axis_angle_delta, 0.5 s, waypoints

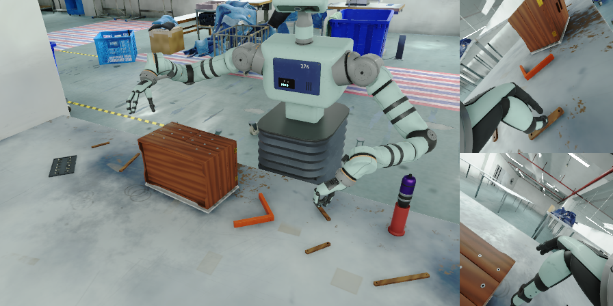R 498 -427 274, 31 23 -92, 95 -8 30, 81, tips 13 -10 103, 18 89 104, 3 90 105. L 414 230 31, -10 -10 -99, -71 70 0, 1, tips 14 -28 103, 14 -46 104, 5 -36 62. Base. Camera 1340 475 750, -74 -47 -49, -52 85 -4

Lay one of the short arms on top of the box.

right position: 0.0 0.0 0.0; thumb: 0.0 0.0 0.0; middle: 0.0 0.0 0.0
left position: 0.0 -0.1 -0.4; gripper: 0.0; thumb: 0.1 -1.5 -0.7; index: 0.2 1.1 -0.7; middle: 0.0 0.0 -0.3
